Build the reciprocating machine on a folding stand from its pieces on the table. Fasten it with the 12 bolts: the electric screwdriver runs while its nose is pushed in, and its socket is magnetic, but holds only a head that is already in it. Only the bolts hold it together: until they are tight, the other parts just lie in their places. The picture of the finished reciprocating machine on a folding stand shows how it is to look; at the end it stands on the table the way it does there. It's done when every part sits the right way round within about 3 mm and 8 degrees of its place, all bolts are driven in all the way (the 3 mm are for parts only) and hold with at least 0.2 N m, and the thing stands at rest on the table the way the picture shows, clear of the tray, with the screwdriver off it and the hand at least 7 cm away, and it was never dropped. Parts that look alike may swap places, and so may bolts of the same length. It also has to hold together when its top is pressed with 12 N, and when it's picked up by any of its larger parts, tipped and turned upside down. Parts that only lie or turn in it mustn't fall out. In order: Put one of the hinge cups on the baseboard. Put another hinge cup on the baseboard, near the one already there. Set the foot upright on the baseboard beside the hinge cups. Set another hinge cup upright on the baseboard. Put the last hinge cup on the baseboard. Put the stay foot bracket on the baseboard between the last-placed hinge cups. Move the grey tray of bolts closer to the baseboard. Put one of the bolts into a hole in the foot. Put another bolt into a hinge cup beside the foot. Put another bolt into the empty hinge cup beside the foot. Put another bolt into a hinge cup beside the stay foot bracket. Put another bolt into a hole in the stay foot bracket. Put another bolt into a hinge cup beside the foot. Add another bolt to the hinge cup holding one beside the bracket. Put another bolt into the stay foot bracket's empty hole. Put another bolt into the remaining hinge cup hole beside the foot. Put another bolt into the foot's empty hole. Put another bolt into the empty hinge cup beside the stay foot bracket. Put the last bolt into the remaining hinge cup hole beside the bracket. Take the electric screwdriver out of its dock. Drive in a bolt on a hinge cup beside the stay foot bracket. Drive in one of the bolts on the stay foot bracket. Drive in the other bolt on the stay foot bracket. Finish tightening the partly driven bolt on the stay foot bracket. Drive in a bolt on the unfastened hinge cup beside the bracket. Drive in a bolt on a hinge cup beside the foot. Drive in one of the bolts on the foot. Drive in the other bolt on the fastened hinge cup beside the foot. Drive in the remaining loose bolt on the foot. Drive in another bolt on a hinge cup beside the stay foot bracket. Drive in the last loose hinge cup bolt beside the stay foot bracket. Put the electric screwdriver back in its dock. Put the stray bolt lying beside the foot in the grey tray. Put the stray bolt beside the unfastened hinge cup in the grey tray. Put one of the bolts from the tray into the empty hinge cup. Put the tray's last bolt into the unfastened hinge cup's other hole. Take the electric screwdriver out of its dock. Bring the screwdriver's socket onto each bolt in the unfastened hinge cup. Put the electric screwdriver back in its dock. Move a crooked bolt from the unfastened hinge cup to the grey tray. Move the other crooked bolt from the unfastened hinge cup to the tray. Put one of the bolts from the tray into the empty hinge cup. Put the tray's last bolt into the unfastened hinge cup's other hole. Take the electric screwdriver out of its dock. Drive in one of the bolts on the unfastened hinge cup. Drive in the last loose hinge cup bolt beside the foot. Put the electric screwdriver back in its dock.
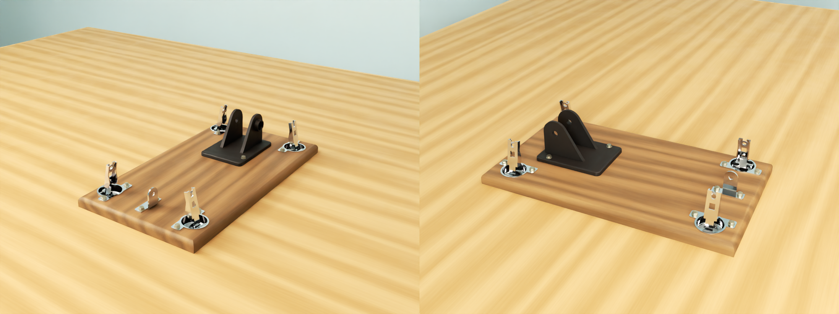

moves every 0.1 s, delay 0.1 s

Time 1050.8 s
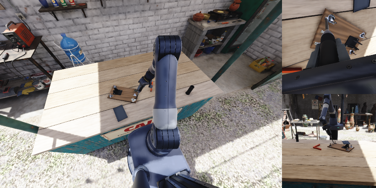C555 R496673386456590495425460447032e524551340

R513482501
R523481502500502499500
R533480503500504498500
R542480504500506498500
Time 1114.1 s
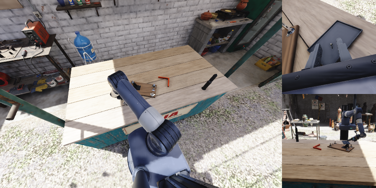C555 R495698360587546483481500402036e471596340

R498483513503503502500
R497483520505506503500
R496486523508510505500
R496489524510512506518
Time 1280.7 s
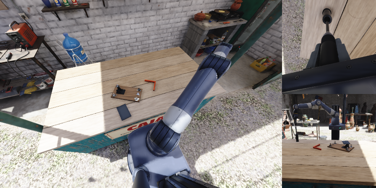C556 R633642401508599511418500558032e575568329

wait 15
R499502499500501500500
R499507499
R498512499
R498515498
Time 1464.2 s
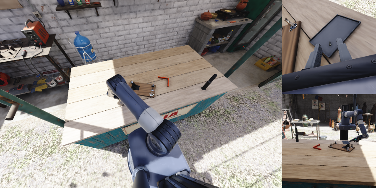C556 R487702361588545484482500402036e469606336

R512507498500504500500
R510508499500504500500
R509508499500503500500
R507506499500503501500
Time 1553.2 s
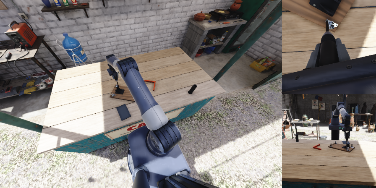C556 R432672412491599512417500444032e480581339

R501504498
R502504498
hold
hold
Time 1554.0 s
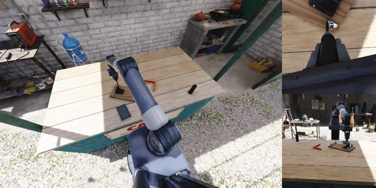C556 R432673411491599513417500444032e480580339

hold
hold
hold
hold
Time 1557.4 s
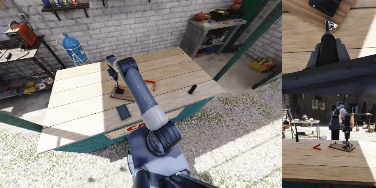C556 R432673411491599513417500444032e480580339

R501505498
hold
hold
hold
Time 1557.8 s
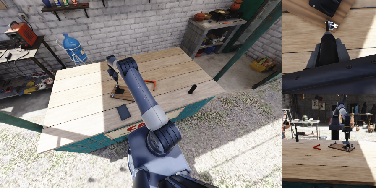C556 R432673411491599513417500444032e480580339

hold
hold
R501505499
hold
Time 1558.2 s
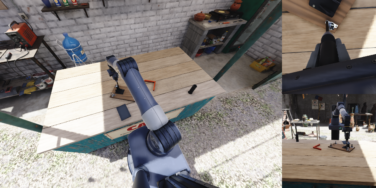C556 R432673411491599513417500444032e480580339

hold
hold
hold
hold
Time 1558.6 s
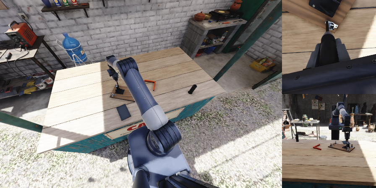C556 R432674411491599512417500444032e480581339

hold
hold
hold
hold
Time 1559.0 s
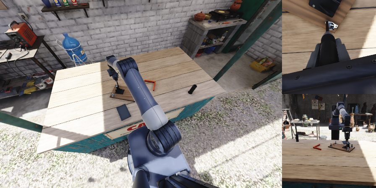C556 R432674411491599512417500444032e480581339

R502504498
hold
hold
hold
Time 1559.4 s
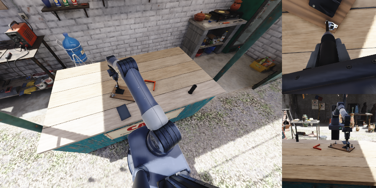C556 R432674411491599513417500444032e480580339

R501505499
hold
hold
hold
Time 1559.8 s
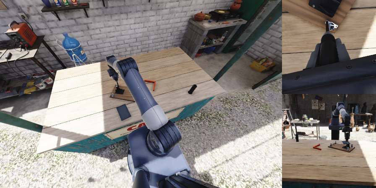C556 R432674411491599512417500444032e480581339

hold
hold
hold
hold
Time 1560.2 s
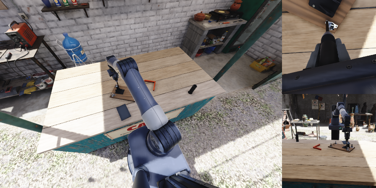C556 R432674411491599512417500444033e480581339

hold
R502505498
hold
hold
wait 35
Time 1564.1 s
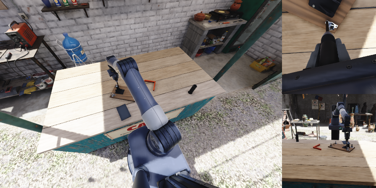C556 R432674411491599513417499444033e480581339

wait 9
R501504498500500499500
R500501498501500498500
R498499496502500497500
R496499493505500496500
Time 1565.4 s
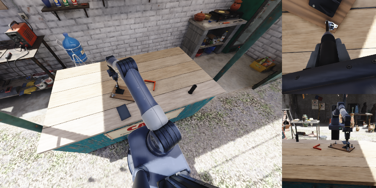C556 R432674411492599514417501444033e480581339

R494500490507500494500
R492501489509500493500
R491502488510500492500
R491503488510500491500
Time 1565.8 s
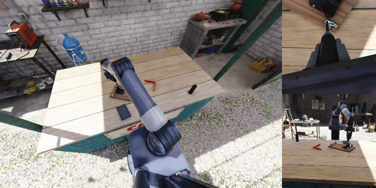C556 R428674407502597526418516445033e475577334

R492504488509500491500
R493504489509500493500
R495504491507500494500
R497503494505500496500
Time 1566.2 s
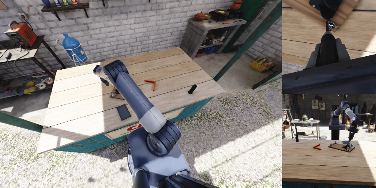C556 R424675402513591540421534449033e469577328

R498502495503500497500
R499500497
R500498498
R501496498
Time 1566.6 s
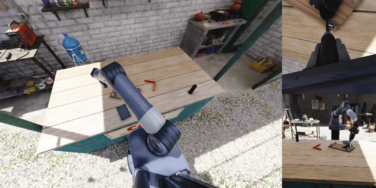C556 R423676400517588544423539450033e466578326

R501493498
R501490498499500501500
R500487499
R499482501498500501500
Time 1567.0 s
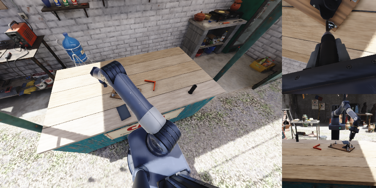C556 R423673400516589542422538450033e467577325

R499478504497500502500
R499476509495500505500
R500477513492500508500
R501481517489500510500
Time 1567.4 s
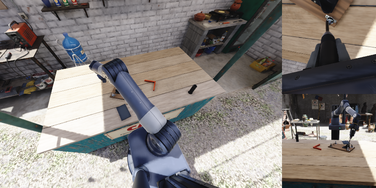C556 R422664403511593536421530447033e469574326

R501485517489500510500
R502490516490500509500
R502494514491500508500
R501499512493500507500
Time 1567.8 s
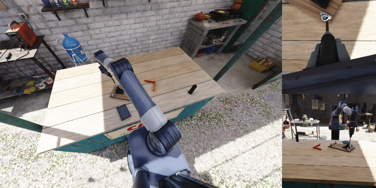C556 R422659410498598520418510444033e474578333

R501502509494500505500
R501505505497500503500
R501505502499500501500
R501502500
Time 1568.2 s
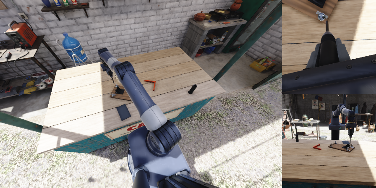C556 R422661413492599513418500443033e476586338

hold
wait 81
R501499498
R502501497
R502502496
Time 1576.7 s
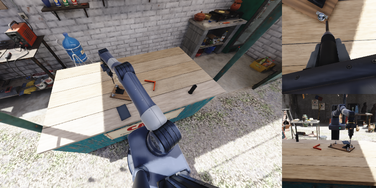C556 R422662413492599512417500444033e476587339

R502502496
R502502495
R502502495
R502502496
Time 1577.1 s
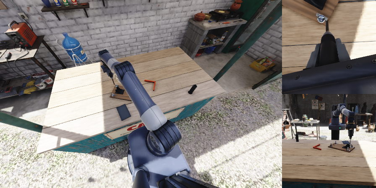C556 R422664412492599512417500444033e476585338

R503503497
R502503497
R502503496
R502503497
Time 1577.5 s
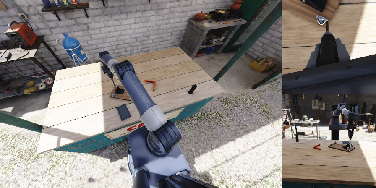C556 R422666411492599512417500444033e476584337

R502503498
R502504499
R501504499
R501504499
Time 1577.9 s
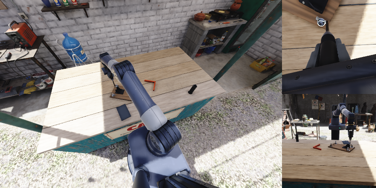C556 R423668410492599512417500444033e476584337

R501503499
R501504499
R501504499
R501503499500500501500
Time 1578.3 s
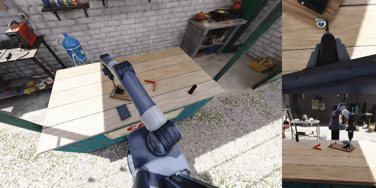C556 R422670410492599512417500444033e475585338

R501502499
R501502500
hold
R502499499
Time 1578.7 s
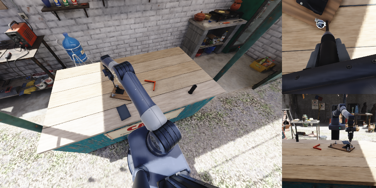C556 R422673410491599512417500444033e475586338

hold
hold
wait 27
R502498500
hold
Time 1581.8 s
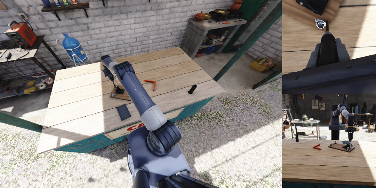C556 R423673410491599512417500444033e475586338

R502498500
R502498500
R502498501
hold
R501498500
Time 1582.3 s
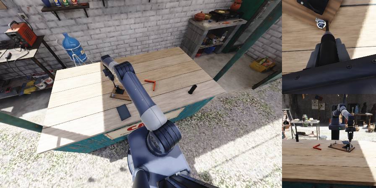C556 R423673410491599512417500444033e476586338

hold
R501497500
hold
R501498500
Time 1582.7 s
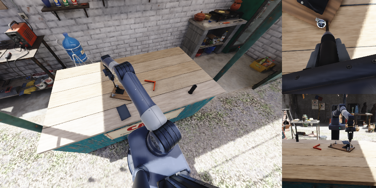C556 R423672411491599512417500444033e476587338

hold
hold
hold
hold
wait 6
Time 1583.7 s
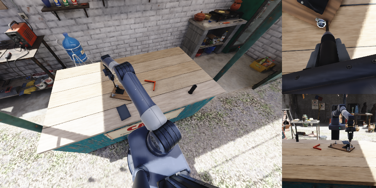C556 R423673411492599512417500444033e476587339

hold
hold
hold
hold
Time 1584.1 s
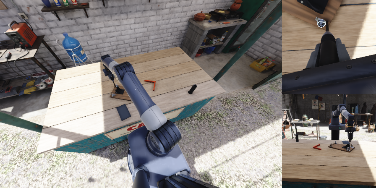C556 R423672411491599512417500444033e476587339

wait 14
R501499498
hold
hold
R502498499
hold
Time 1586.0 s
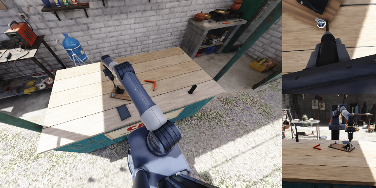C556 R423673410491599512417500444033e476587338

hold
R501498499
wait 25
R501498500
hold
R501498500
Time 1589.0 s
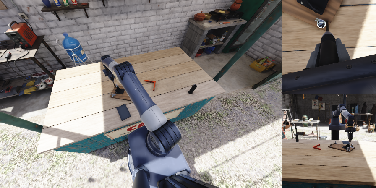C556 R423673410491599512417500444033e476587338

R501498500
R501498500
hold
hold
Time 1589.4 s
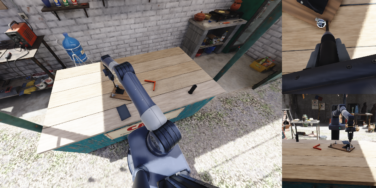C556 R423673411491599512417500444033e476587339

R501498500
hold
hold
hold
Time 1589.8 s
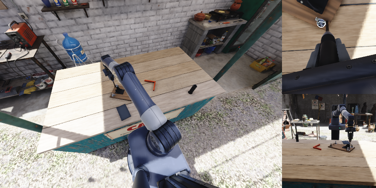C556 R423673411491599512417500444033e475587339

hold
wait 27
R501497500
hold
hold
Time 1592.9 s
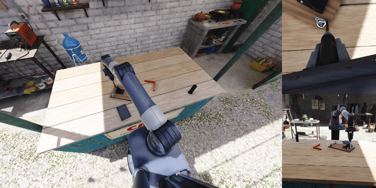C556 R423672411491599512417500444033e475588339

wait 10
R502498499
R502498498
hold
R501497497
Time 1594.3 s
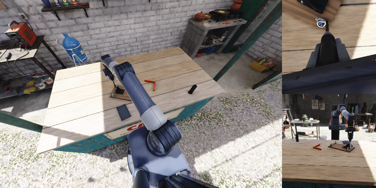C556 R423672411491599512417500444033e476587339

R501495497
R501493498
R502492499
R501490500
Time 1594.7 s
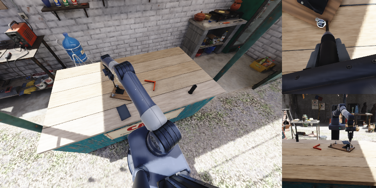C556 R423671410491599512417500444033e476586338

R501486502
R500483504
R500483506
R499485506
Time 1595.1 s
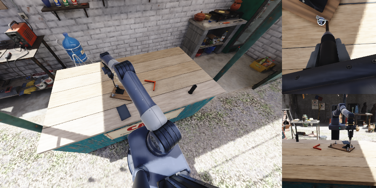C556 R423666411491599512417500444033e476585338

R499489505
R500492503
hold
hold
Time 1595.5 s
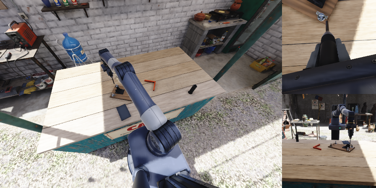C556 R422662414491599512417500444033e476587339

hold
hold
hold
R501498499
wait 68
R502499499
R503502498
R503506497
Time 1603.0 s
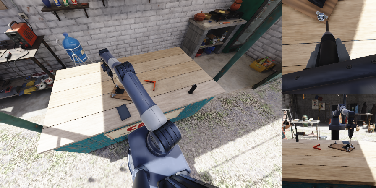C556 R422662414491599512417500444033e476587339

R502509497
R501510498
R501510499
R502508500
